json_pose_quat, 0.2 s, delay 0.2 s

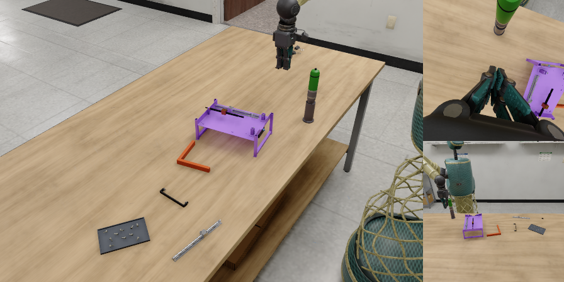R 692 -98 231, -1 0 -100, 21 98 -1, 2. Base. Camera 351 1321 946, 34 -72 -61, -91 -41 -3
{"arm": {"position": [0.692, -0.098, 0.231], "rotation": [0.003, -0.108, -0.994, 0.003], "gripper": 0.002}, "base": [0.000, 0.000, 0.000]}

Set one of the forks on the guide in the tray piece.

{"arm": {"position": [0.737, -0.035, 0.228], "rotation": [-0.001, -0.035, -0.999, 0.001], "gripper": 0.000}}
